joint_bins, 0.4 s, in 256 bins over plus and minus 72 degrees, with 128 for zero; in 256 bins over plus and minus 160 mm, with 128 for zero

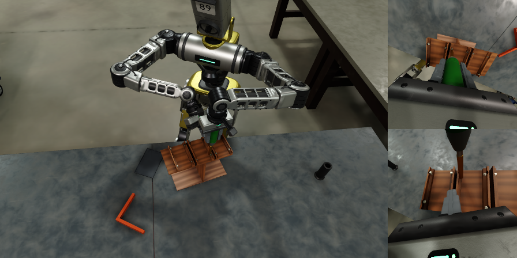R joints 90 19 -95 117 -129 54 55, 396 112 980, 39 60 -70, 84 -55 1, 0. L joints 111 35 -93 92 -72 98 99, 455 146 1082, -1 -1 -100, 66 -75 0, 33. Torso joints 400. Base. Camera 1042 269 1880, -59 -20 -78, -36 93 3

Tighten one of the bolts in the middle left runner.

128 128 128 128 128 128 128 0 128 128 128 128 128 128 128 0 128 128 128 128
